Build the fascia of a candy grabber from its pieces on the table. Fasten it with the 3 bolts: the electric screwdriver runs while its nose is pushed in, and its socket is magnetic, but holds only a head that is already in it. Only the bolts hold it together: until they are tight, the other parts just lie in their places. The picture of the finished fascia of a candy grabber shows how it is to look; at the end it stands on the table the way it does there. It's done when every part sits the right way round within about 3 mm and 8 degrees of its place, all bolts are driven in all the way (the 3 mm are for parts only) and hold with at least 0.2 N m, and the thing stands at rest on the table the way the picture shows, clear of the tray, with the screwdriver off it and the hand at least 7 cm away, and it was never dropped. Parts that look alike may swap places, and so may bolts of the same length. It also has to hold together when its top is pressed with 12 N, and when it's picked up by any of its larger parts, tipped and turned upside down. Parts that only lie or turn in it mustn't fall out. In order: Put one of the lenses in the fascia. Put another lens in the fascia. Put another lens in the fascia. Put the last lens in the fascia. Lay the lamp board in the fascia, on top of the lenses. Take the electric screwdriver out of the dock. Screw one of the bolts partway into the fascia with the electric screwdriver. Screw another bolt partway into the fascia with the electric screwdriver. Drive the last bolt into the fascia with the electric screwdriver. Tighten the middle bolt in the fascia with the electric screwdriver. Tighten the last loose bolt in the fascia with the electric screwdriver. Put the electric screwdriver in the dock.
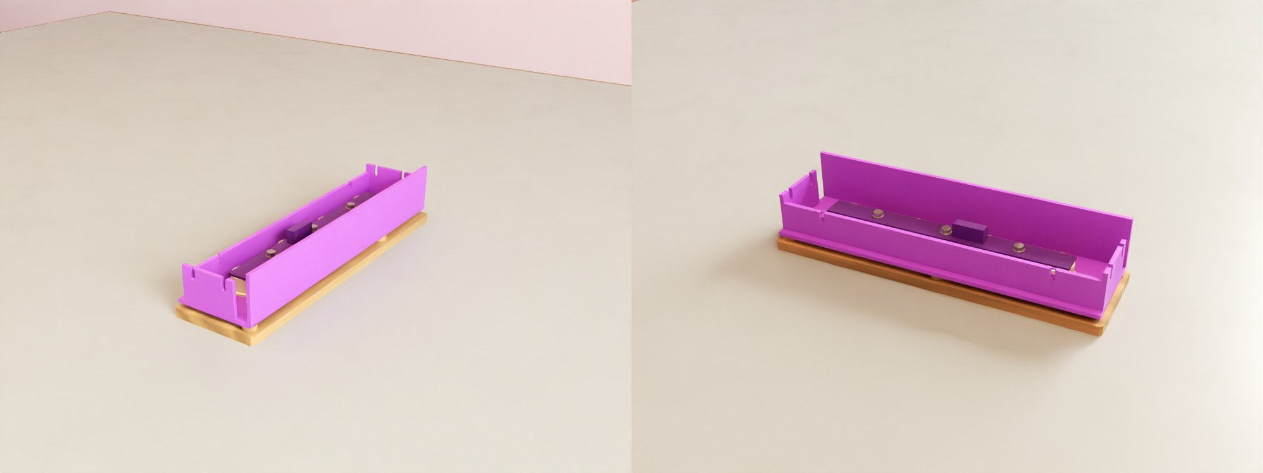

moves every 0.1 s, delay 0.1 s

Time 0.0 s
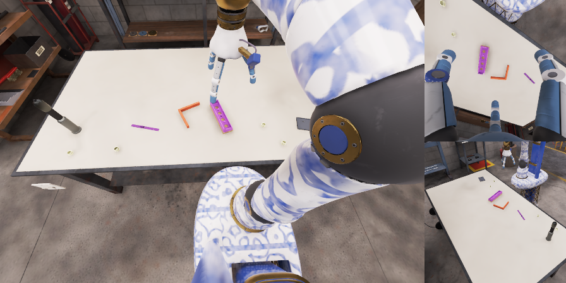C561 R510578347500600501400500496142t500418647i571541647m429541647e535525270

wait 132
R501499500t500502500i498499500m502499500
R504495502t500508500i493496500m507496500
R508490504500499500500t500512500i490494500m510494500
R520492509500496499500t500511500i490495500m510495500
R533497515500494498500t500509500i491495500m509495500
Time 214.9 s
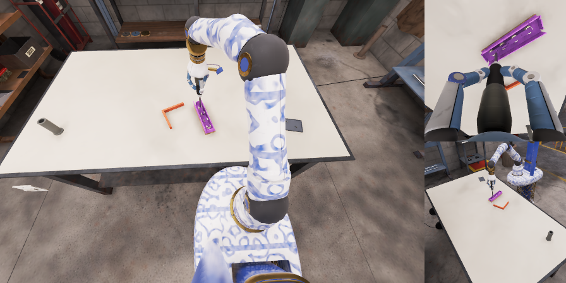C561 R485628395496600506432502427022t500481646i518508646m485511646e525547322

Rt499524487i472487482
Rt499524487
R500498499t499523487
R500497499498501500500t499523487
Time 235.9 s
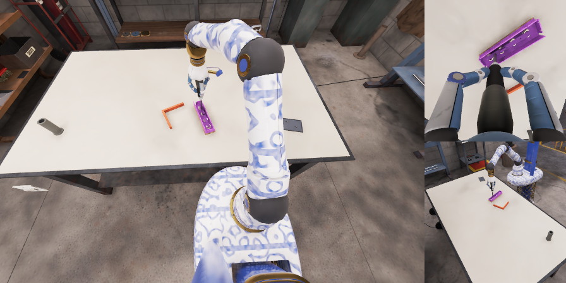C561 R486633395500600501431500428023t500481646i517509646m483510646e525551326

R499500499
Rm527481480
hold
R500501499
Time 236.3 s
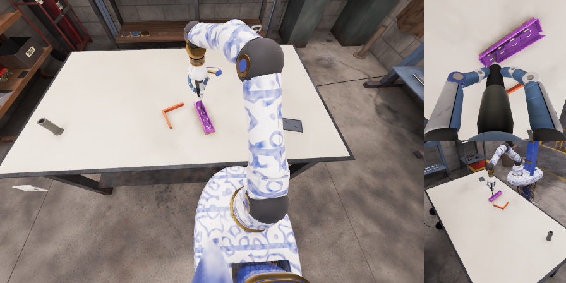C561 R486633395500600501431500428023t500481646i517509646m483510646e525551326

hold
R500501498
hold
R501501500
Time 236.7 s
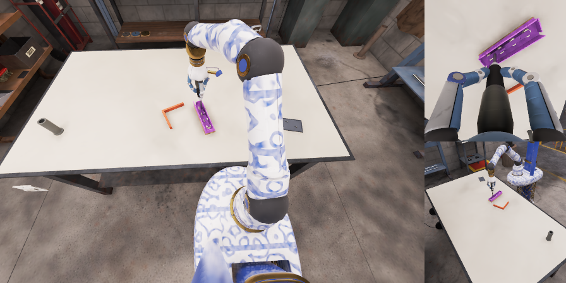C561 R486633395500600501431501428022t500481646i517509646m483510646e525551326

hold
R501500501t499523487
R500500501t499523487
R499500501t499523487
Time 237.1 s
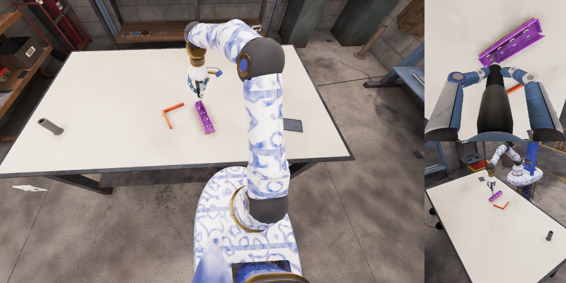C561 R486633395499600501431500428023t500481646i517509646m483510646e525551326

Rt499523487
R499501500t499523487
R499501499t499523487
R500500498t499523487
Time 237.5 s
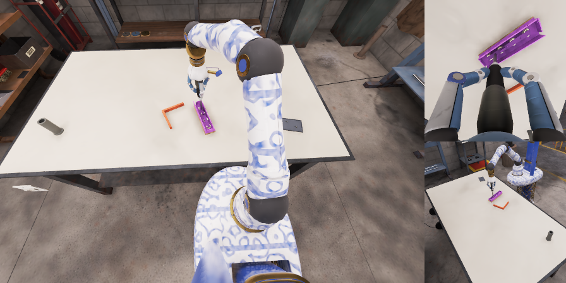C561 R485633395500600501431500428022t500481646i517509646m483510646e525551326

R500500499t499523487
R501501500t499523487
Rt499523487
Rt499523487
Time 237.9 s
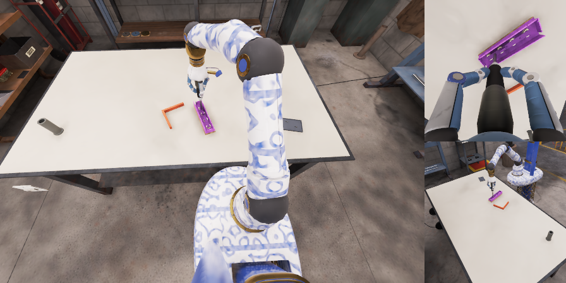C561 R485633395500600501431501428022t500481646i517509646m483510646e525551326

Rt499523487
Rt499523487i474485482
Rt499523487
Rt499523487
Rt499523487
Rt499523487
Rt499523487
Rt499523487
Rt499523487
